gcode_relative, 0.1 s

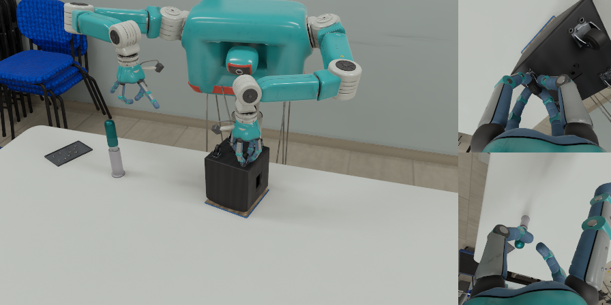R 403 -294 1059, 1 0 -100, 91 -42 1, 11, tips 0 -12 111, 97 0 108, 0 13 111, -96 0 108. L 492 71 954, 0 -1 -100, -32 -95 0, 16, tips 0 15 123, 16 0 124, 0 -14 123, -18 0 123. Base. Camera 1586 237 1693, -82 -16 -55, -19 98 -1

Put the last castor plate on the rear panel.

T1 G91 G1 X0.0 Y0.0 Z0.0 A0.0 B0.0 C0.0 S11.2
T2 G91 G1 X1.1 Y-0.1 Z-0.3 A0.0 B0.0 C0.0 S20.5
T2 M100 (thumb) 0.0 1.5 0.1
T2 M100 (index) 1.7 0.0 0.2
T2 M100 (middle) 0.0 -1.6 0.1
T2 M100 (ring) -1.6 0.0 0.2
